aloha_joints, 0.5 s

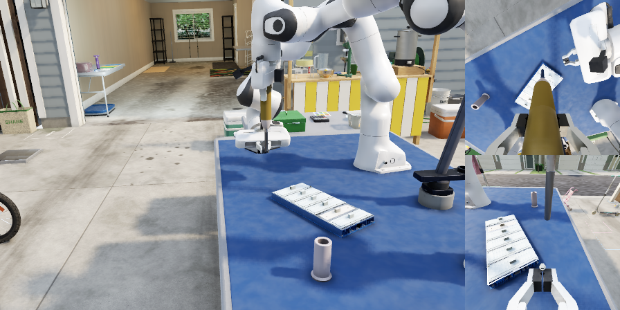R joints -9 22 8 133 79 72 -154, 532 -195 909, 0 95 -31, 100 1 1, 2. L joints 25 22 24 86 -9 73 25, 540 -105 1118, 0 -1 -100, -41 -91 0, 35. Camera 710 1048 1322, -5 -94 -33, -100 6 -3
[0.432, 0.387, 0.412, 1.509, -0.157, 1.277, 0.441, 0.43, -0.157, 0.375, 0.144, 2.322, 1.382, 1.248, -2.680, 0.03]

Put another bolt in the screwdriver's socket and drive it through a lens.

[0.432, 0.387, 0.412, 1.507, -0.156, 1.279, 0.440, 0.31, -0.149, 0.424, 0.175, 2.285, 1.443, 1.275, -2.682, 0.05]
